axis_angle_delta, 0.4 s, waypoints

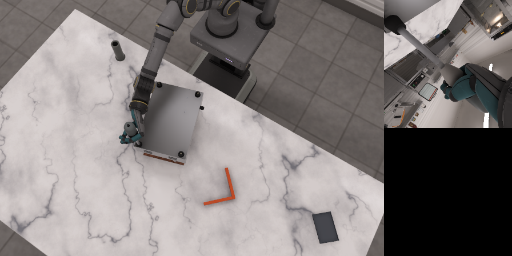R 761 8 1058, 96 -26 -7, 26 96 5, 0, tips 11 38 100, 18 37 102, 3 26 94. Base. Camera 879 361 2072, -27 -17 -95, -54 84 0

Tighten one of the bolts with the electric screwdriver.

position: 0.1 -0.1 -0.6; rotation: -0.57 -0.81 -0.14 0.3; thumb: 0.5 1.3 -0.5; index: -0.5 -1.7 -1.1; middle: -0.1 -0.5 -0.5
base: 0.0 0.0 0.0
